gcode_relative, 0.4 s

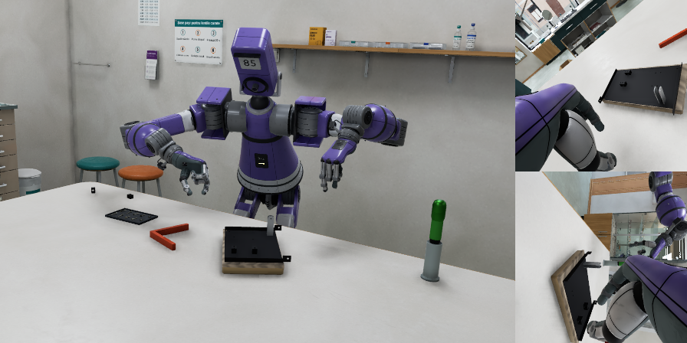R 581 -75 903, 70 35 -62, -40 91 7, 15, tips 15 26 124, 16 68 126, 6 43 74, -10 41 66. L 540 320 952, 0 0 -100, -91 42 0, 21, tips 15 -21 125, 16 -72 126, 6 -43 74, -10 -40 66. Base. Camera 1994 438 1324, -95 -22 -23, -23 97 4

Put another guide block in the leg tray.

T2 G91 G1 X0.0 Y0.0 Z0.0 A0.0 B0.0 C0.0 S21.7
M100 (base) -35.2 -60.2 1.5
